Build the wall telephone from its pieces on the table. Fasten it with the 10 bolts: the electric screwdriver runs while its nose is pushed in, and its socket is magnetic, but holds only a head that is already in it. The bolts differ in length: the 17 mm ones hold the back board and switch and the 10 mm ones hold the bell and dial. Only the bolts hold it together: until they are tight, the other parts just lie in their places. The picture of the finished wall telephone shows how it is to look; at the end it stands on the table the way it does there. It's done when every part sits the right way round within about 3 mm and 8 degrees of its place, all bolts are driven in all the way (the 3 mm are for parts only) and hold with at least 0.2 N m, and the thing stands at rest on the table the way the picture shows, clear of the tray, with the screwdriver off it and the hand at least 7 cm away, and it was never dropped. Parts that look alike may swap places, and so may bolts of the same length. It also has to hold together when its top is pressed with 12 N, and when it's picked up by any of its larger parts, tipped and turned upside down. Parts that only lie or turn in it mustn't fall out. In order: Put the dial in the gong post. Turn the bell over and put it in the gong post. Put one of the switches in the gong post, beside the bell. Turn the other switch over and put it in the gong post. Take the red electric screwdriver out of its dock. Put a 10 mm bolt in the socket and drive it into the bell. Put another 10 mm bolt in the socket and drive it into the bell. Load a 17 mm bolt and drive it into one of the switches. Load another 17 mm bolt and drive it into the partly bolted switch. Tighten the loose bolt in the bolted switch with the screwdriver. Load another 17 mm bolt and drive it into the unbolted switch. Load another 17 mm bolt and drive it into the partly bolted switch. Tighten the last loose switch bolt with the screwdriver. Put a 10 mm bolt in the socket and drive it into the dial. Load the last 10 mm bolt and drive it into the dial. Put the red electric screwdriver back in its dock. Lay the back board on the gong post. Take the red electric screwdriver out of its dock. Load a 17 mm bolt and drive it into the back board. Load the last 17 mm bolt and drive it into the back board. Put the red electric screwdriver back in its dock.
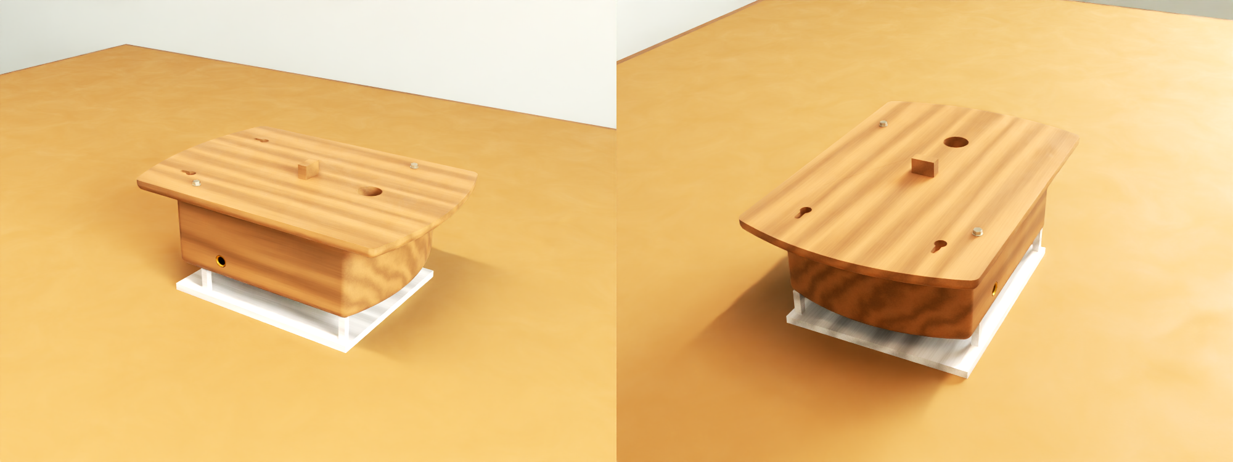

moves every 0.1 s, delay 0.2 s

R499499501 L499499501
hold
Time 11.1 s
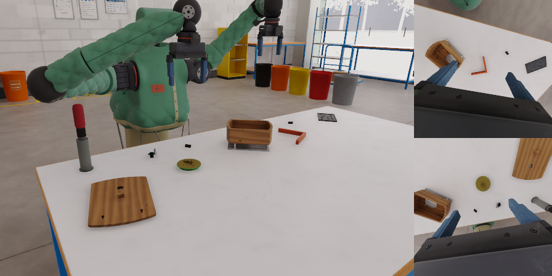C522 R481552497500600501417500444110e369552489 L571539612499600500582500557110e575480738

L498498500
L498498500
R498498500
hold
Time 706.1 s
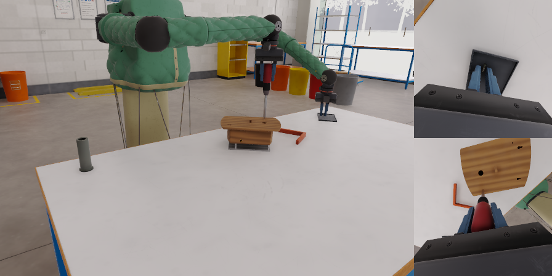C522 R561561570501600500400501509035e451513507 L668627671499600503597501475012e599515761

hold
hold
hold
hold
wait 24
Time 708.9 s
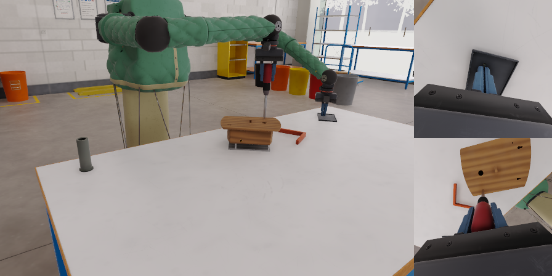C522 R561561570501600500400501509035e451513507 L668627671499600503597501475002e599515761

hold
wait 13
L498496502
R499499500 L498491502
R498501500 L497484499500502499500
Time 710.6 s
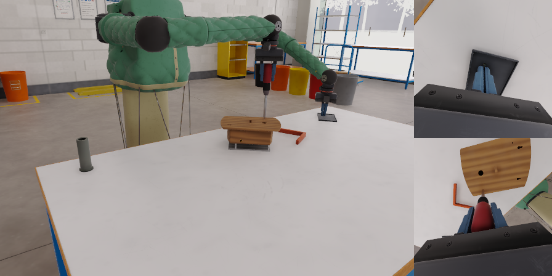C522 R561561570501600500400501509035e451513507 L668627671499600503597501475002e599515761

R498502500 L493479495499504499500
R498502500 L487478489498509500500
R498502500 L479481481497515500500
L472487475496521499500
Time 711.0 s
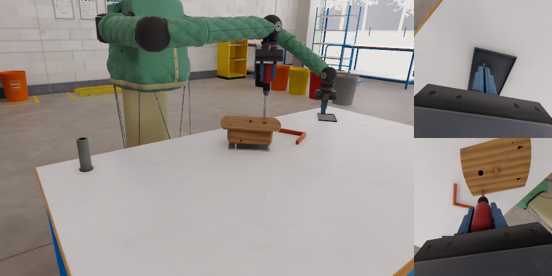C522 R561561570501600500400501508035e451513507 L667622670500600502596500472002e599509761

R499502500 L466493469494525499500
L463496466493527499500
L461497466493528498500
L462496466492528497500
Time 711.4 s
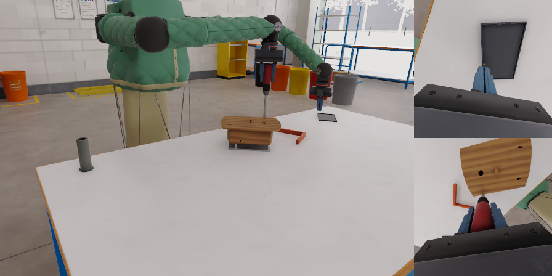C522 R561561569501600500400501508035e451513507 L656617659501600496583497445002e599506761

R498502501 L461496466492528497500
L461496467492528497500
L460495467491528496500
L459494467490528495500
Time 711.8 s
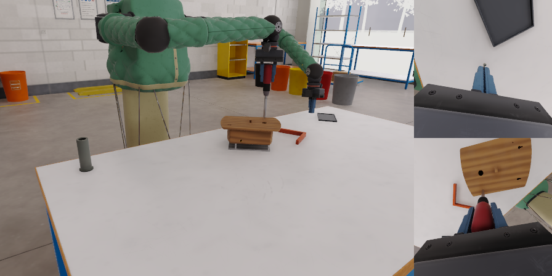C522 R561561570501600500400501509035e451513507 L639617642501599485552487416002e599511761

L459494468489528495500
L460493469489527495500
L459493469489527494500
R499502501 L458492469488527492500
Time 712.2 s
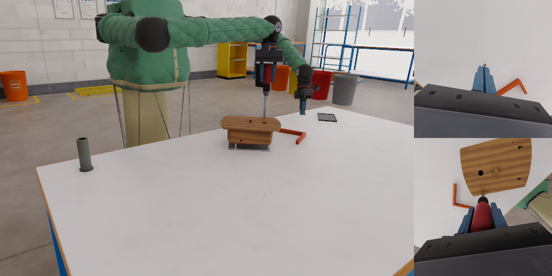C522 R561561570501600500400501509035e451513507 L622615627498596471510472405002e599519760

L458491471488527492500
L457490471487527492500
R498502500 L457489471486527491500
L456488473486526490500
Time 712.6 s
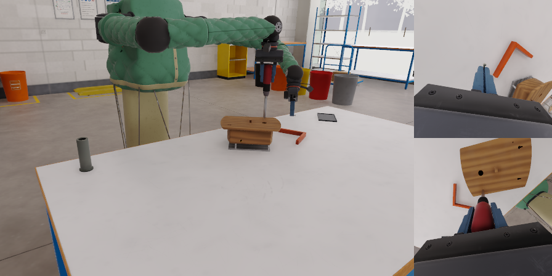C522 R561562570501600500400501509035e452513507 L604612613494590457468458415002e598530758

L455488473486525490500
R499502501 L453488473485525489500
L453488474484525488500
L455487475483524488500
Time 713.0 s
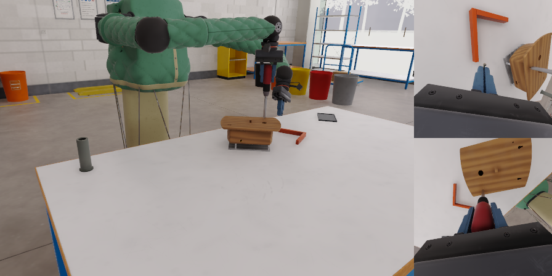C522 R561562569501600500400501509035e452513507 L585608600487582444432451445002e597543755

L453485474482524488500
L454485475482523487500
L452484476481522486500
R498502501 L453485477480521486500
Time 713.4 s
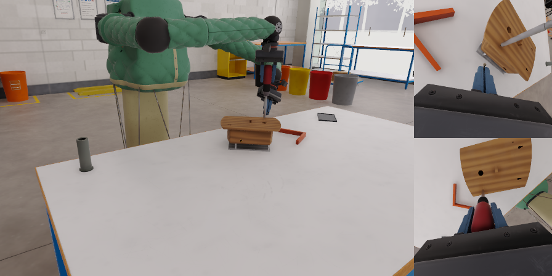C522 R561562570501600500400501509035e452513507 L565602588477570432410458487002e595557750

L452485476480520485500
L458489479482517487500
R499502501 L465495484485513490500
R499502501 L475503490489509493500
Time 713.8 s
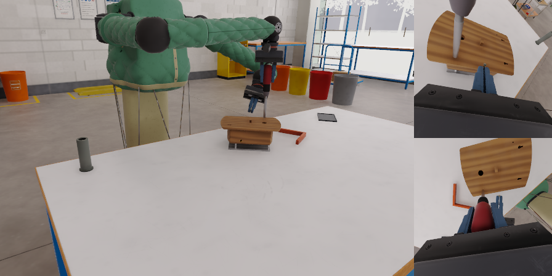C522 R561562570501600500400501509035e452513507 L545596577468555423405482527002e592572741

L485509495494505496500
L493511498497503498500
L497508499499501499500
L499505500
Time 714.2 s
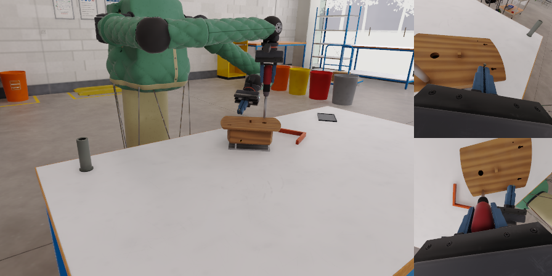C522 R561562570501600500400501509035e452513507 L534598572462546420409499542002e589580736

R498502501 L499502501
hold
hold
R499502500
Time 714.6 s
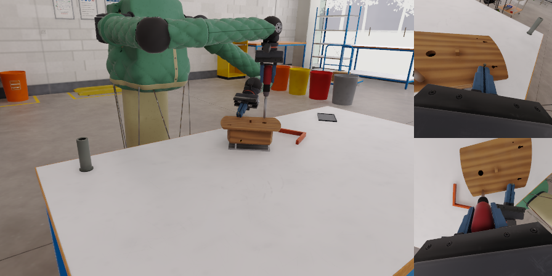C522 R561562570501600500400501509035e452513507 L533600571462545419410500543002e589581736

hold
hold
R498502501
hold
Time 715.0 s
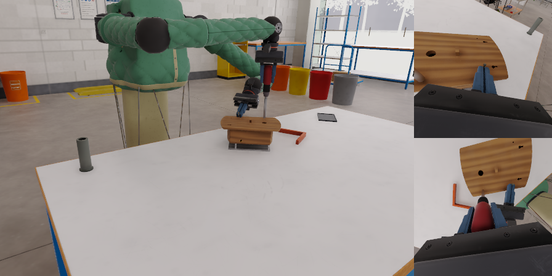C522 R561562570501600500400501509035e452514507 L533600571462545419410500543002e589581736

hold
hold
hold
R499502501
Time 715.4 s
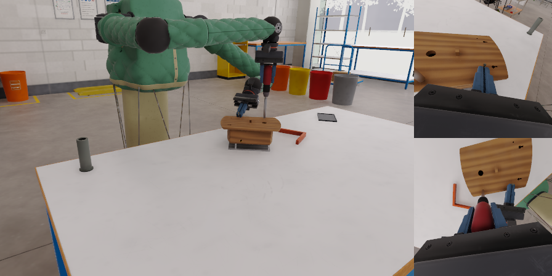C522 R561562570501600500400501509035e452514507 L533600571462545419410500543002e589581736

hold
hold
R498502500
hold
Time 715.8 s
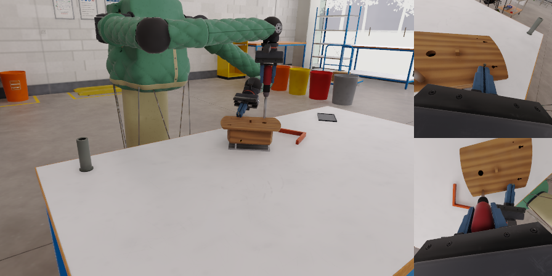C522 R561563570501600500400501509035e452514508 L533600571462545419410500543002e589581736

hold
hold
hold
R499502501
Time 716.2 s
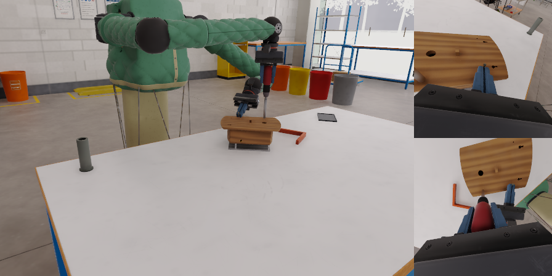C522 R561563570501600500400501509035e452514507 L533600571462545419410500543002e589581736

hold
hold
hold
hold
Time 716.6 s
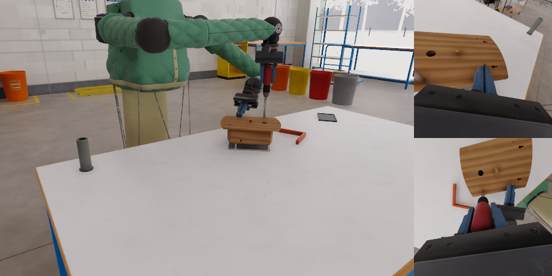C522 R561563570501600500400501509035e452514507 L533600571462545419410500543002e589581736

hold
hold
hold
hold
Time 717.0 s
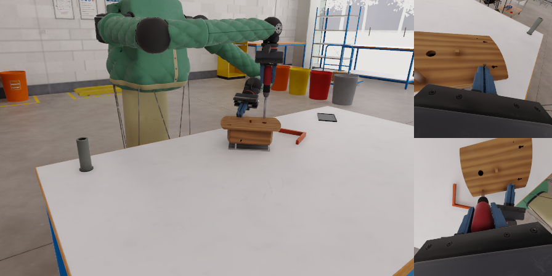C522 R561563570501600500400501509035e452514507 L533600571462545419410500543002e589581736

hold
hold
hold
hold
